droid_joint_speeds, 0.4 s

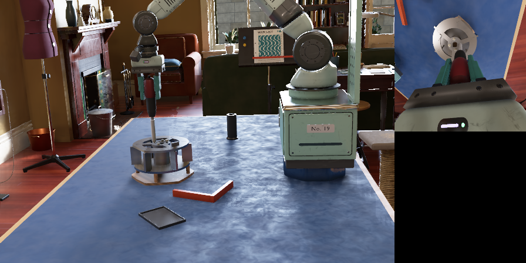R joints 9 35 20 96 -14 52 107, 504 18 263, 0 0 -100, 100 0 0, 37. Camera 162 1527 528, 13 -96 -25, -99 -12 -5

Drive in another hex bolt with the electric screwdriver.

[0.00, 0.01, 0.00, 0.00, 0.00, -0.01, 0.00, 1.00]
